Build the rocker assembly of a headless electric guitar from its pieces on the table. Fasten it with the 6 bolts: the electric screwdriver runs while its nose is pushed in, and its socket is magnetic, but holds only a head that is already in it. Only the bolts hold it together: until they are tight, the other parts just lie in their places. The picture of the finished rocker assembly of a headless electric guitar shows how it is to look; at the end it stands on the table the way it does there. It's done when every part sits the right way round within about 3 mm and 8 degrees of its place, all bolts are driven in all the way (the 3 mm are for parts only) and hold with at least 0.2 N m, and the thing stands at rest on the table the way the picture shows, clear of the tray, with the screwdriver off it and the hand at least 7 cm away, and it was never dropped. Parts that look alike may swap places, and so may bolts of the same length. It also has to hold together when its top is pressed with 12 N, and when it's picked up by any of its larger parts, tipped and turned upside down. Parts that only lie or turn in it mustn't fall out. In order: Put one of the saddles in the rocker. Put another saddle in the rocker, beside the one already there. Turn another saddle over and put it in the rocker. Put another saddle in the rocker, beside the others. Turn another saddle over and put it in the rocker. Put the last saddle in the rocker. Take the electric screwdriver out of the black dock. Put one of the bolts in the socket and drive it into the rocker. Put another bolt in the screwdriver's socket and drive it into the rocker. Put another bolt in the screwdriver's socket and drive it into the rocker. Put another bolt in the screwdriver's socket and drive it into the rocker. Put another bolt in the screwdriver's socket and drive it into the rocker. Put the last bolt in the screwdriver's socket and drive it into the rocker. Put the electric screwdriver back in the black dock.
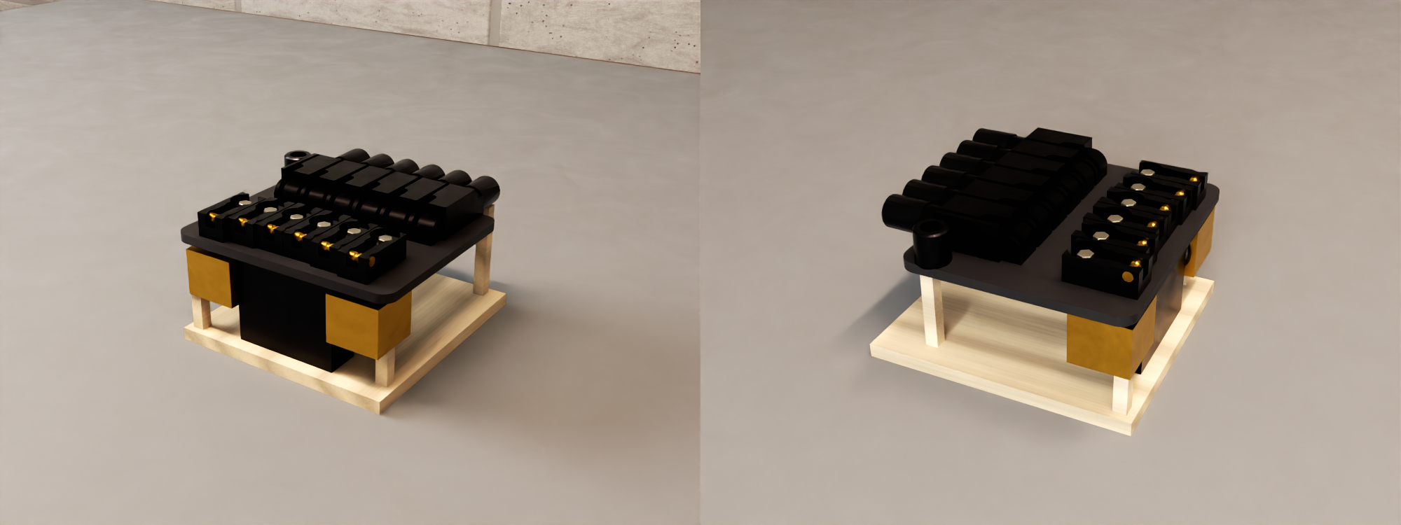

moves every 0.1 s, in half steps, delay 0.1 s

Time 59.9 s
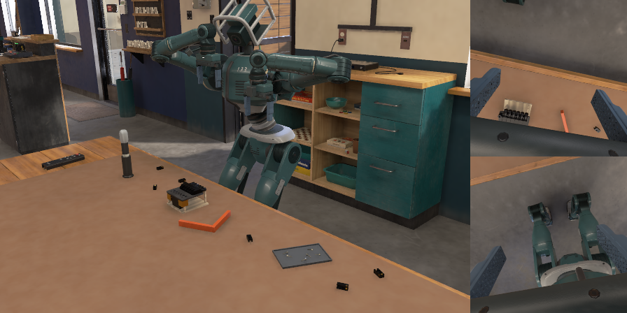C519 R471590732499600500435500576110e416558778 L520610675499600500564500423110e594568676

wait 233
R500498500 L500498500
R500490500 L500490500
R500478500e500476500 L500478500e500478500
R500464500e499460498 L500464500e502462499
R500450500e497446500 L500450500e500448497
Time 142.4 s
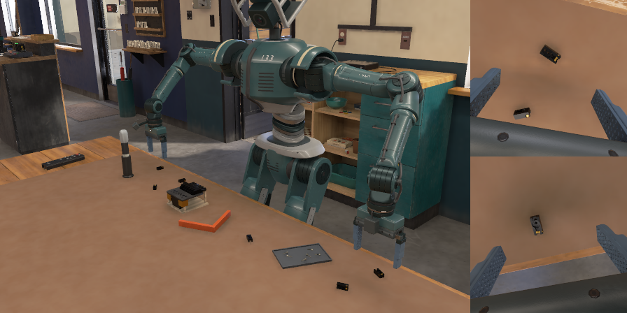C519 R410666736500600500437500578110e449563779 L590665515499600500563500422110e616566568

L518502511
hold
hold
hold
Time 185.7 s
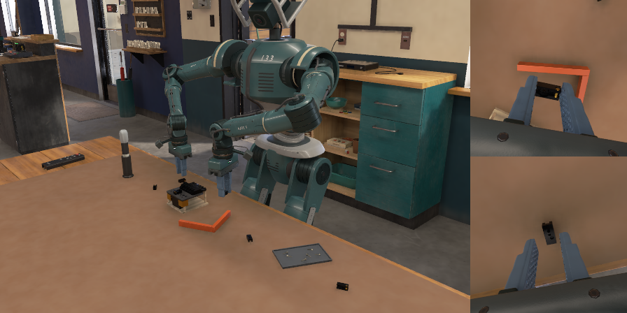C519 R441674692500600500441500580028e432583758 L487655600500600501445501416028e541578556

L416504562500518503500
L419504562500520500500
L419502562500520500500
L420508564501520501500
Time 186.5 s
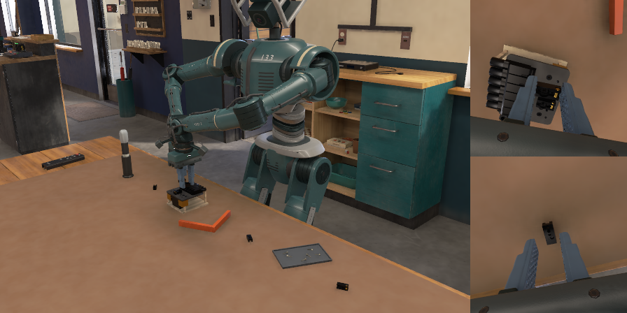C519 R441674692500600500441500581028e432582758 L453658626501600500424501434028e508583581

L484526509501504501500
L494520503
L499510501
L501504501
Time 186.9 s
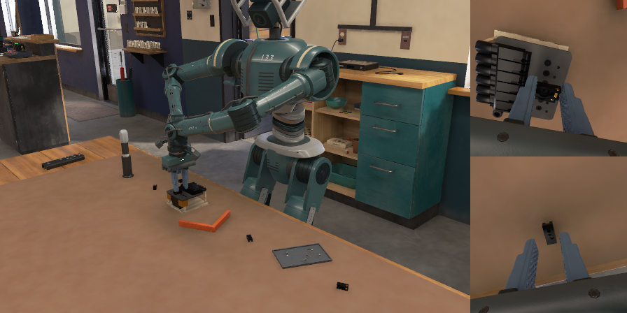C519 R441673692500600500441500581028e432582758 L449663629500600501422501437028e505586586

hold
hold
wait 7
L499500501
L497502500
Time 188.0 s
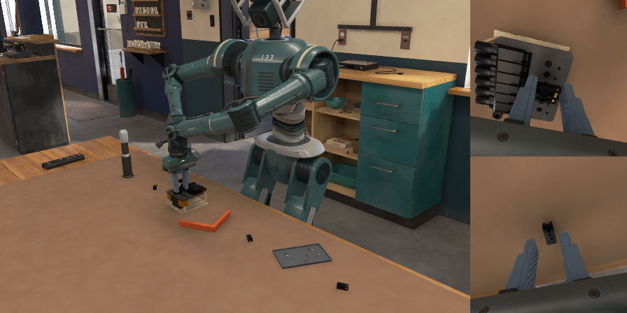C519 R441674692500600500441500581028e432582758 L449663629500600501422501437028e505586586

L497506500
L497510500
L499512501
L499510501
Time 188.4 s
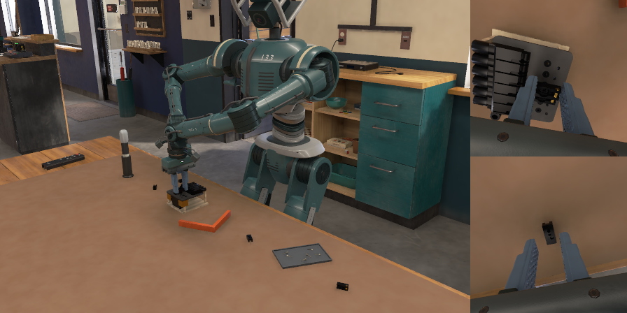C519 R441674692500600500441500581028e432582758 L448665629500600501422501437028e505587587

L499510501
L499510501
L501510501
L500506500
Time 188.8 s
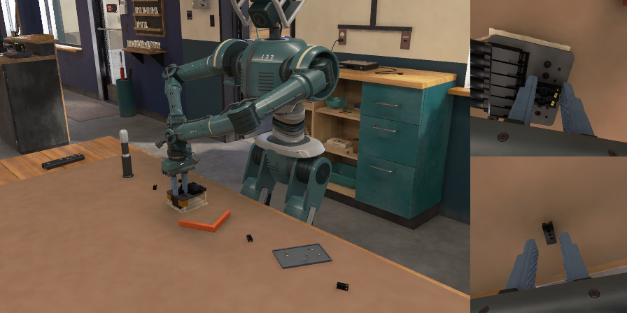C519 R441674692500600500441500581028e432582758 L448667629500600501422501437028e505588588

L500506500
hold
L500500500
hold
hold
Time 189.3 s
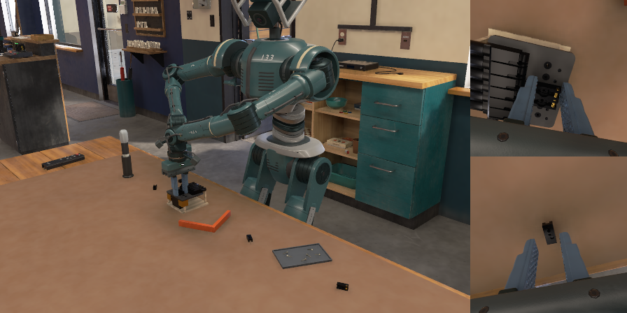C519 R441674692500600500441500581028e432582758 L448667629500600501422500437028e505589588

hold
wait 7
L500500500500500500515
L500500500500500500505
hold
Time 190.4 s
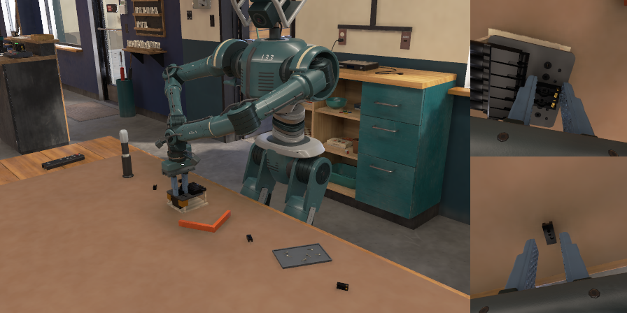C519 R441673692500600500441500581028e432582758 L448667629500600501422501437033e505589588

hold
hold
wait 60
R500504500 L500498500
R500510500 L500494500
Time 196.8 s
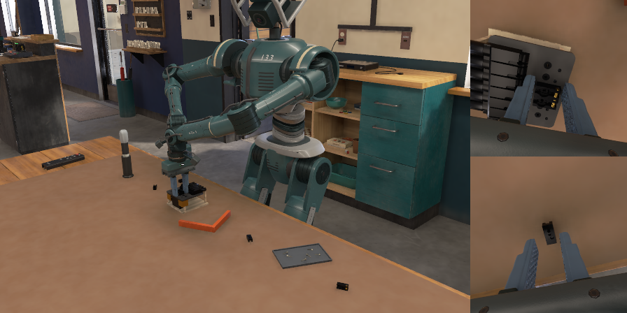C519 R441674692500600500441500581028e432582758 L448667629500600501422501437033e505589588

R501520501 L497486500
R500528503 L499480501
R499528501 L500474500
R499522499 L501472499
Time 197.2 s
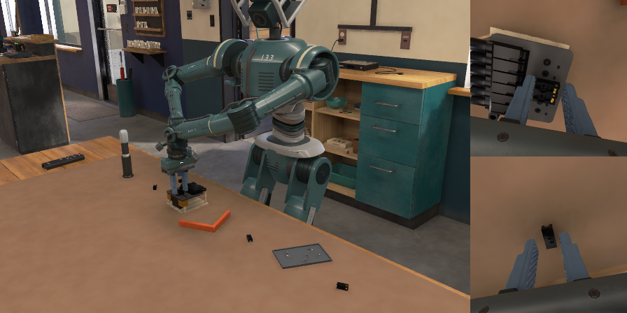C519 R441677693500600500441500581028e432584757 L448665629500600501422501437033e505587588

R500516497 L500476497
R501512499 L500484500
hold
hold
